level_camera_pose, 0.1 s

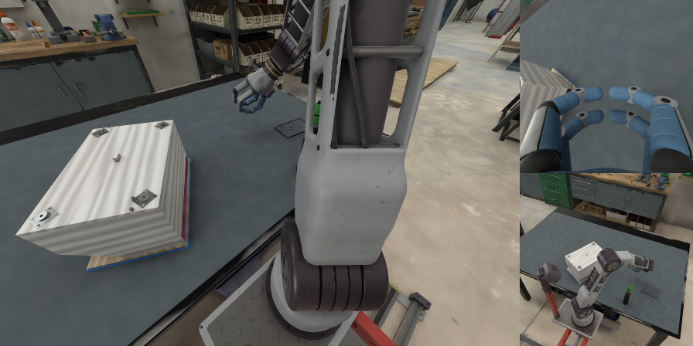R -68 293 605, -65 76 3, 59 48 65, 7, tips 18 -12 131, 18 12 130, -18 11 130, -18 -12 130. Base. Camera 425, 0 72 70, 100 0 0
R483573401435576503559548565007t500500500i500500500m500500500r500500500 B500500500

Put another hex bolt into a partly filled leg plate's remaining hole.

R496578407446584507573543553007i500499500
